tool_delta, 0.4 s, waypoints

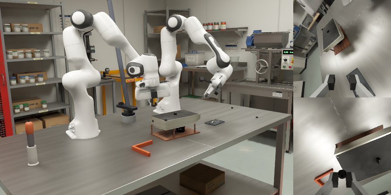R 30 352 1613, 7 100 6, 98 -8 17, 14. L 387 351 1854, -63 54 -56, -17 60 78, 27. Camera 1297, -1 19 98, 100 3 0

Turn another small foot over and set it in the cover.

R503489523508495498486 L471561424478478500499
